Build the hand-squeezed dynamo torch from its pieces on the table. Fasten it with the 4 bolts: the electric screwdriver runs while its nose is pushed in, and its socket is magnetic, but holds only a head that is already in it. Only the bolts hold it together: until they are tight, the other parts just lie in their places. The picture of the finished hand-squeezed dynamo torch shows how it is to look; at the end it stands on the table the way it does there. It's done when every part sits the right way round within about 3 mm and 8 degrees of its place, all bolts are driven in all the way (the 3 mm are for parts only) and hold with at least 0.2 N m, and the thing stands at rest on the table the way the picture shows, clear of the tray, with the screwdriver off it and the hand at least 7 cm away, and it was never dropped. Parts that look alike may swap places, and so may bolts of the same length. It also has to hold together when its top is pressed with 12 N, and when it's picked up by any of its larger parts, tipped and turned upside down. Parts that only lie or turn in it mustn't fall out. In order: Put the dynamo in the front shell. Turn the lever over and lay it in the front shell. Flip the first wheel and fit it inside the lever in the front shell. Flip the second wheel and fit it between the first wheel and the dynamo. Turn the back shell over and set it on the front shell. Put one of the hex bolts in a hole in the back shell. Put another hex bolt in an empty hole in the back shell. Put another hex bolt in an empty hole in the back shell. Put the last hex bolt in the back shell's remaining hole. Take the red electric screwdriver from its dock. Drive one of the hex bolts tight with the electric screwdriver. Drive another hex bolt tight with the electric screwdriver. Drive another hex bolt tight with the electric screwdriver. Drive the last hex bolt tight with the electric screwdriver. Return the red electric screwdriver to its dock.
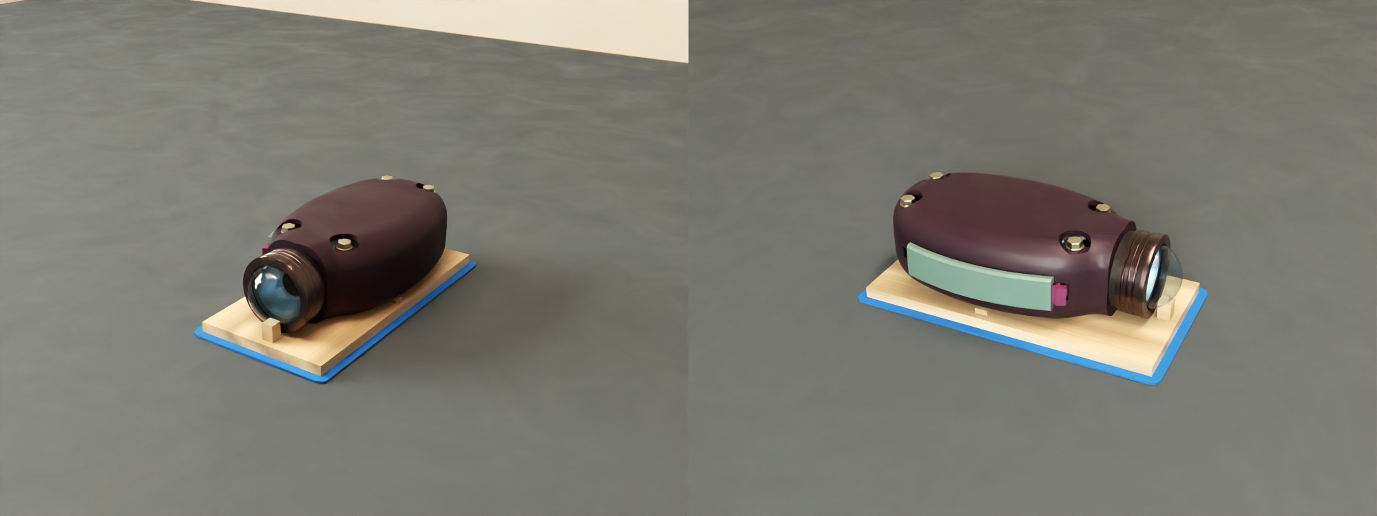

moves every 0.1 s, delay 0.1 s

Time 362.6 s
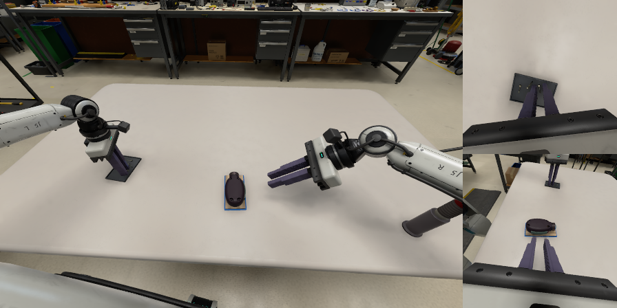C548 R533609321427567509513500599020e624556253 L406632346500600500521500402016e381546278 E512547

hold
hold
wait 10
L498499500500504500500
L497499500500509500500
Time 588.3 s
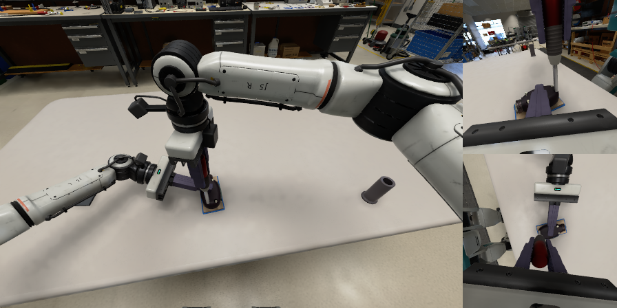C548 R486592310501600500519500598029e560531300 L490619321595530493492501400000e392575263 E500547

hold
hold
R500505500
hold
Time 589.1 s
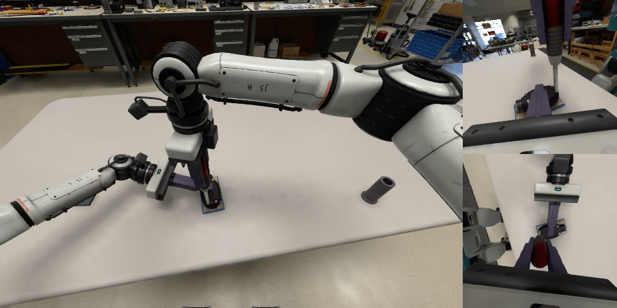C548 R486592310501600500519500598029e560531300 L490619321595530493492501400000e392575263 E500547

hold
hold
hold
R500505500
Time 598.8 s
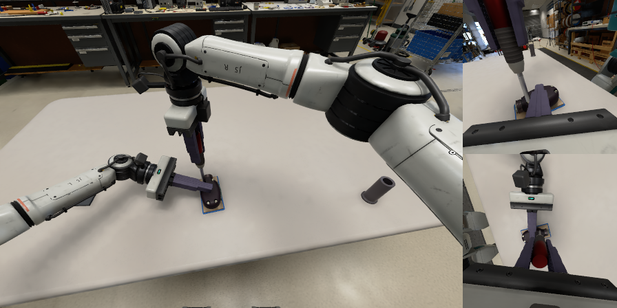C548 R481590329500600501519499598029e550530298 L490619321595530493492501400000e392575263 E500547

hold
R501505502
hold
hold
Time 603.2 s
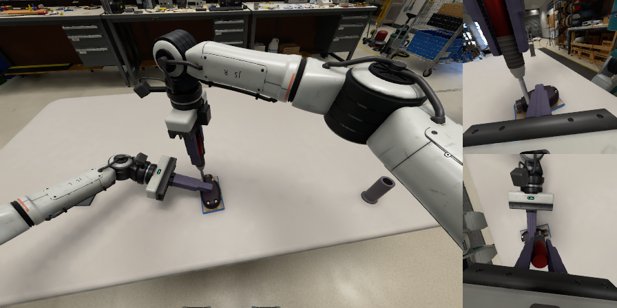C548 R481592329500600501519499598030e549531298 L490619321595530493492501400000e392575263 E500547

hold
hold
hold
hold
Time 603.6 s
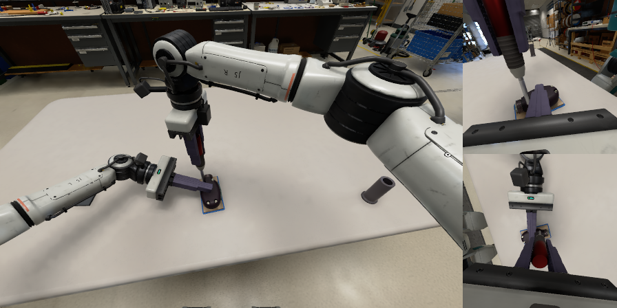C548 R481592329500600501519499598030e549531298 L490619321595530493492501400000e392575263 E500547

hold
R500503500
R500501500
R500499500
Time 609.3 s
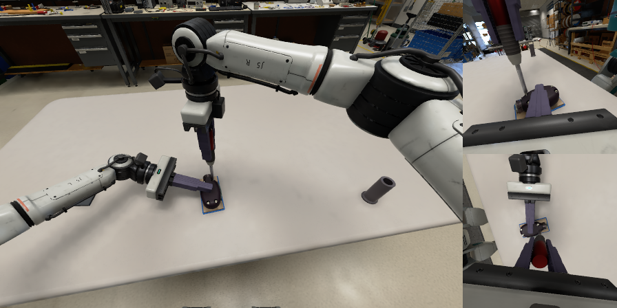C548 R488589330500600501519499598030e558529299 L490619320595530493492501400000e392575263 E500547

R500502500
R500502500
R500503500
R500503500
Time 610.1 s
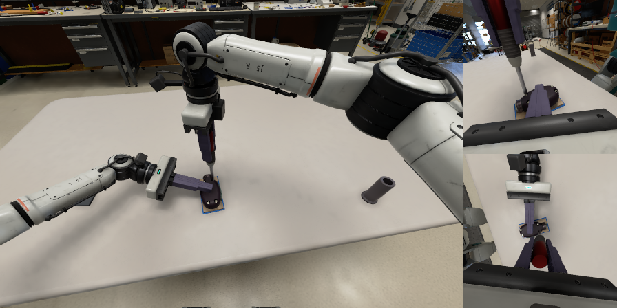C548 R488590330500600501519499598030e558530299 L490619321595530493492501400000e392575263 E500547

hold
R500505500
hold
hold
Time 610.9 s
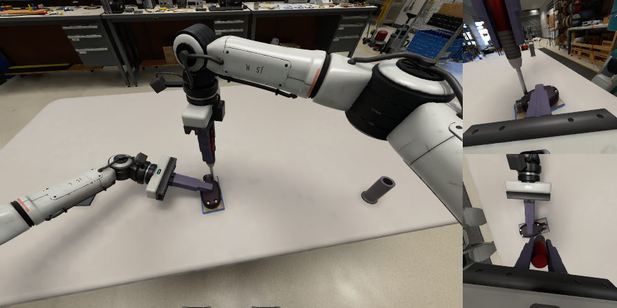C548 R488591330500600501519499598030e558530299 L490619321595530493492501400000e392575263 E500547

R500505500
hold
hold
hold
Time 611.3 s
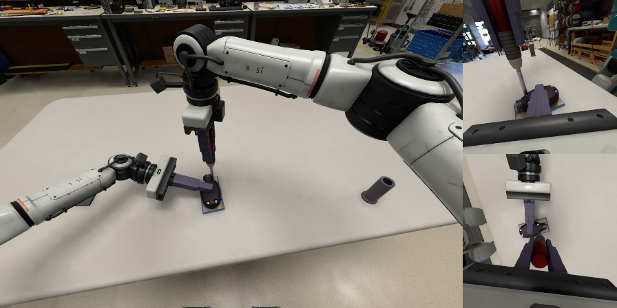C548 R488591330500600501519499598030e558530299 L490619321595530493492501400000e392575263 E500547

R500505500
hold
hold
hold
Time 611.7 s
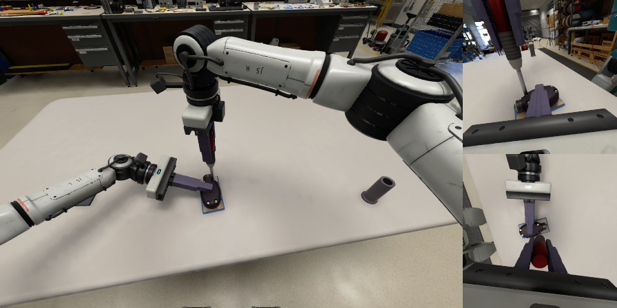C548 R488591330500600501519499598030e558530299 L490619321595530493492501400000e392575263 E500547

R500505500
hold
hold
hold
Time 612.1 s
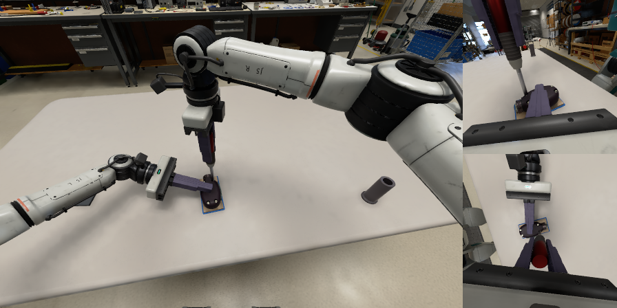C548 R488591330500600501519499598030e558530299 L490619321595530493492501400000e392575263 E500547

R500505500
hold
hold
R500505500
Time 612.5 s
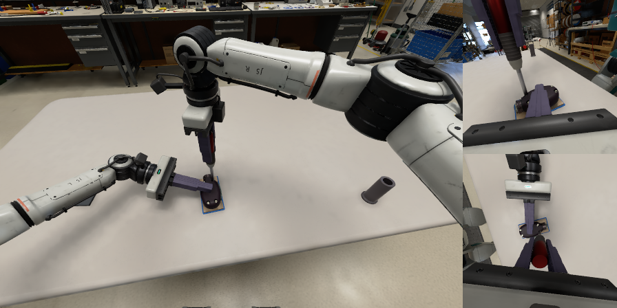C548 R488591330500600501519499598030e558530299 L490619321595530493492501400000e392575263 E500547

hold
hold
R500505500
hold
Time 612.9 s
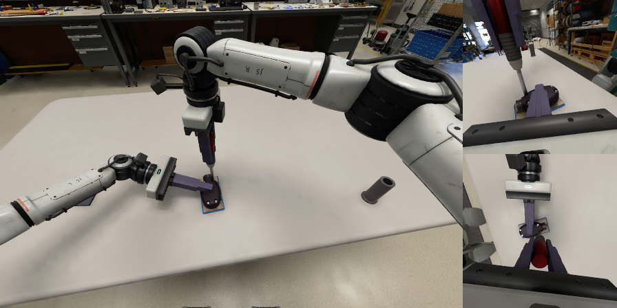C548 R488591330500600501519499598030e558530299 L490619321595530493492501400000e392575263 E500547

hold
R500505500
hold
R500505500
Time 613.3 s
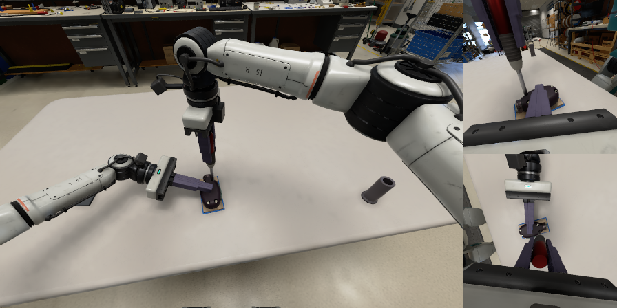C548 R488592330500600501519499598030e558531299 L490619321595530493492501400000e392575263 E500547

hold
R500505500
hold
R500506500
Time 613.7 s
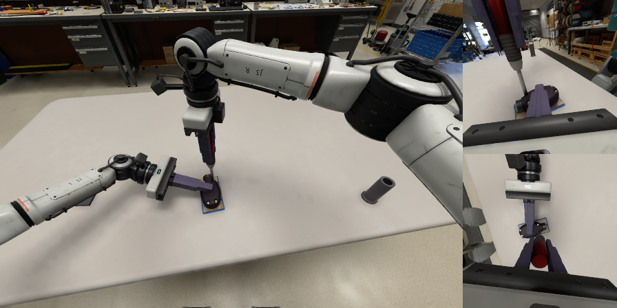C548 R488592330500600501519499598030e558531299 L490619321595530493492501400000e392575263 E500547

hold
hold
hold
hold
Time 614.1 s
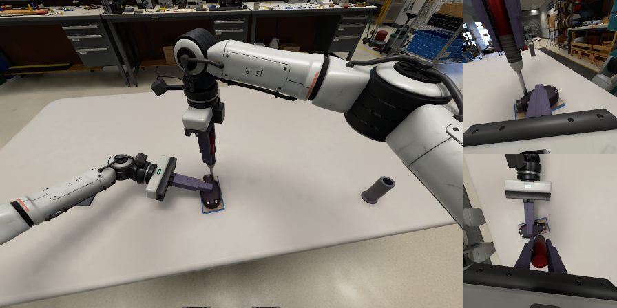C548 R488592330500600501519499598030e558531299 L490619321595530493492501400000e392575263 E500547

R500505500
hold
hold
hold
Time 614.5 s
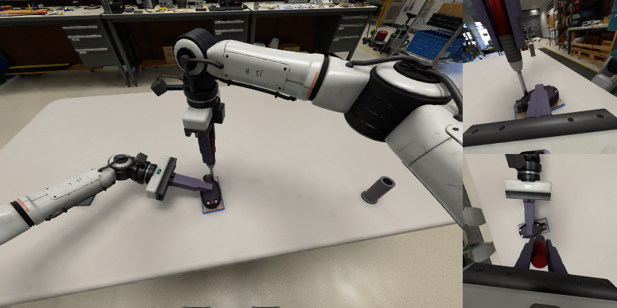C548 R488592330500600501519499598030e558531299 L490619321595530493492501400000e392575263 E500547

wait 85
R500504500
R500503500
R500500500
R500498500
R500493500
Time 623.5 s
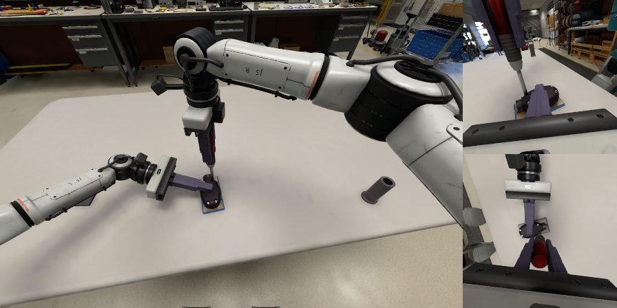C548 R488591330500600501519499598030e558530299 L490619320595530493492501400000e392575263 E500547

R501487500
R502479500
R504477501
R511479500
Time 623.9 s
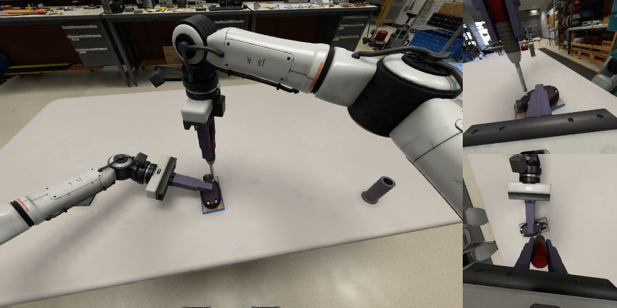C548 R489585330499600501519499598030e558526299 L490619320595530493492501400000e392575263 E500547

R521483498
R532488498 L498501499
R540493497 L497498500
R542497496499500499500 L496493500
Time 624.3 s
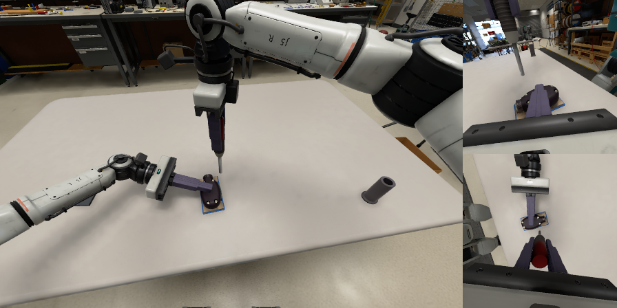C548 R500578330499600502519499598030e571524299 L489619320595531493492501400000e391575263 E500547

R542498496 L495489500500500500540
R544498496 L493487501
R546498497 L493485501
R548498496 L491480500
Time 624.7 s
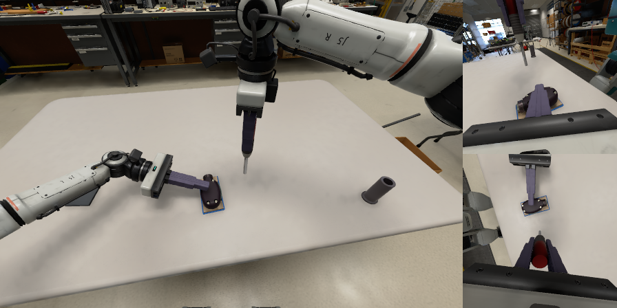C548 R519578328500600501519499598030e589525295 L487614321595531493492501400000e389572262 E500547

R548497496 L489475500
R548497496 L486469500
R549498497 L485465500
R549498496 L486469499
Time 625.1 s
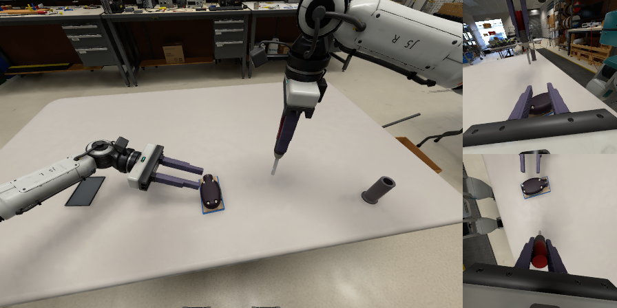C548 R541577326500600501519499598030e607527287 L481602321595531493492501400040e383566260 E500547

R549497496 L489476499
R549497496 L492483500
R548497496 L495489501
R548497497 L498495500
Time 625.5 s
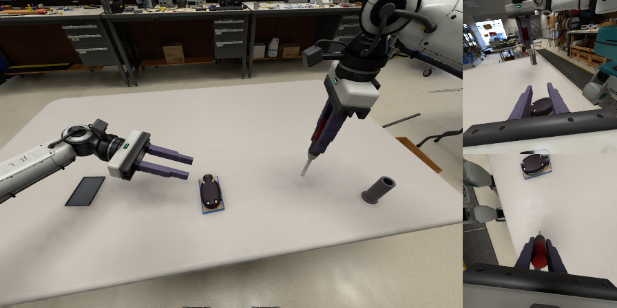C548 R563576325500600501519499598030e620529276 L477592321595531493492501400040e381562258 E500547

R549497497
R549497497
R548497496
R547498495
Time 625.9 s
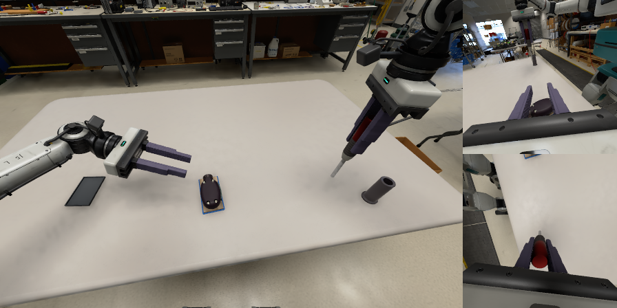C548 R585575323500600501519500598030e630530264 L476591320595531493492501400040e381562258 E500547

R547498496
R546497496
R545498496
R541500496
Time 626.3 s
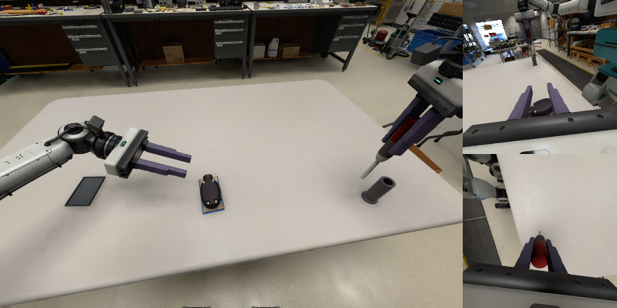C548 R605574321500600500519500598030e635531255 L476591320595531493492501400040e381562258 E500547

R534503497
R524507498500500499500
R515511498e503499493
R507518499
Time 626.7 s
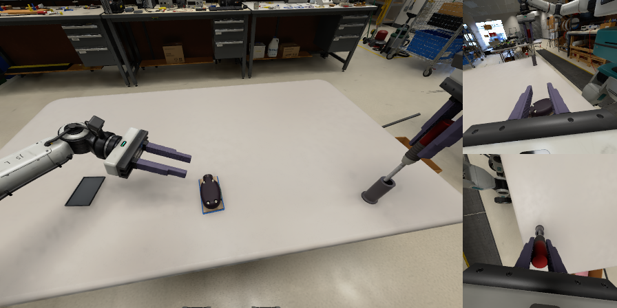C548 R619577320500600500518500598030e637532250 L476591320595531493492501400040e381562258 E500547

R501523500
R500528500
R499529501
R499526500
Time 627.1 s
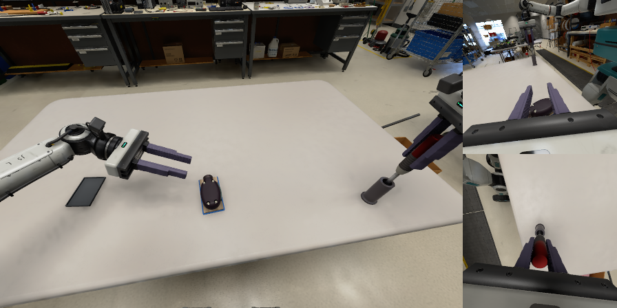C548 R620589320500600500519500598030e638535248 L477592320595531493492501400040e381562258 E500547

R499522500
R500517500
R500512500
R500506500
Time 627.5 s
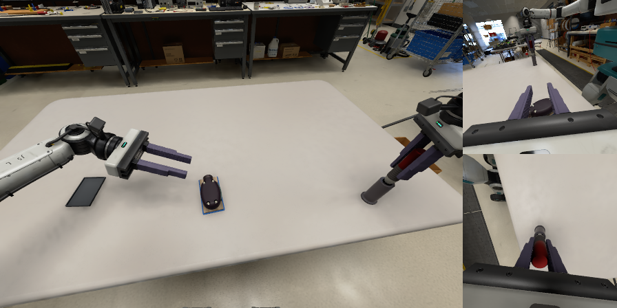C548 R620598320500600500519500598030e638537247 L477592320595531493492501400040e381562258 E500547

R500504500
R500502499
hold
R500500500
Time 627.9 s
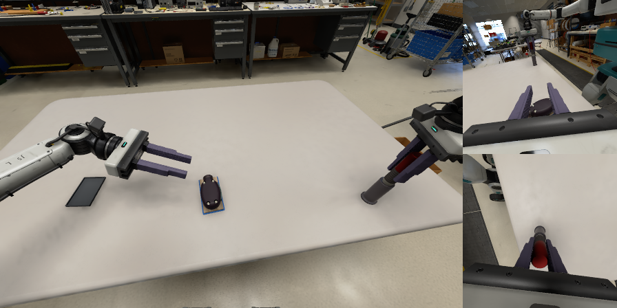C548 R620600320500600500519500598030e638537247 L477592320595531493492501400040e381562258 E500547

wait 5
R500500500500500500514
R500501500
hold
hold
R500500500500500500506
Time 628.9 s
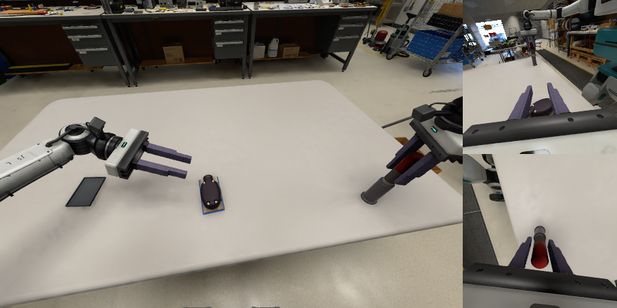C548 R620601320500600500519500598044e638537247 L477592320595531493492501400040e381562258 E500547

R500494500
R500486500
R500477500
R500469500
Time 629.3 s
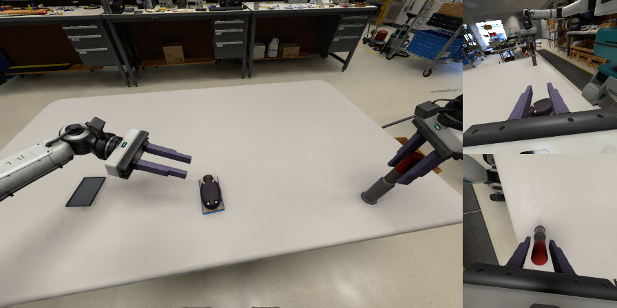C548 R620596320500600500519500598050e638536248 L477592320595531493492501400040e381562258 E500547

R500465500
R499464500
R500469500
R501475500
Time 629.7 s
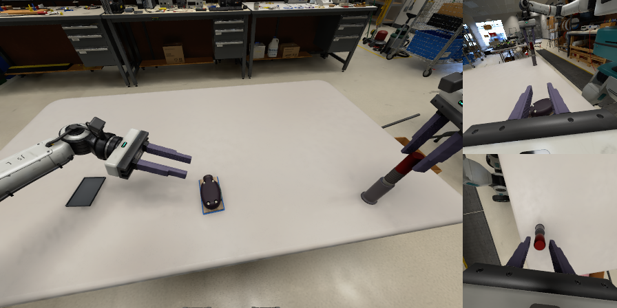C548 R620581320500600501519499598050e637533250 L477592320595531493492501400040e381562258 E500547

R501485500
R500494500
hold
hold
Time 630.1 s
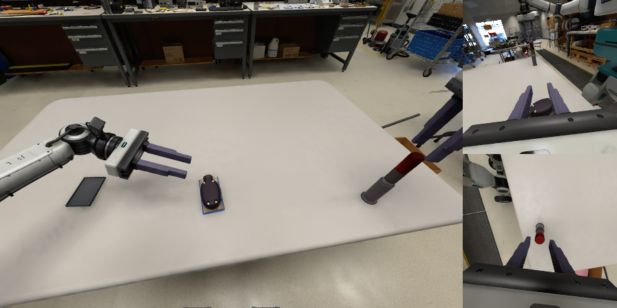C548 R620575320500600500519500598050e637532251 L477592320595531493492501400040e381562258 E500547

hold
hold
hold
hold
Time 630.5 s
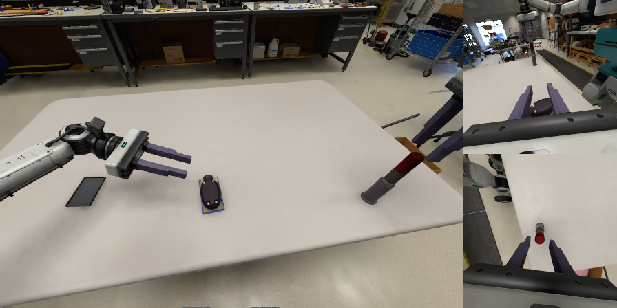C548 R620575320500600500519500598050e637532251 L477592320595531493492501400040e381562258 E500547

hold
hold
hold
hold
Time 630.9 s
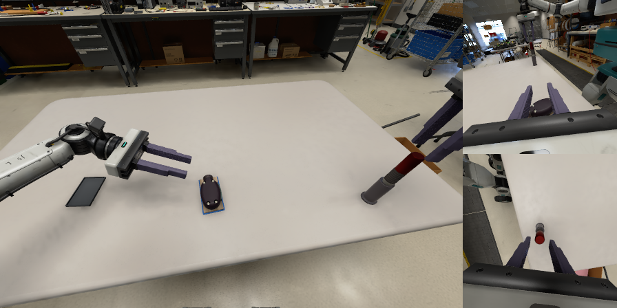C548 R620575320500600500519500598050e637532251 L477592320595531493492501400040e381562258 E500547

done
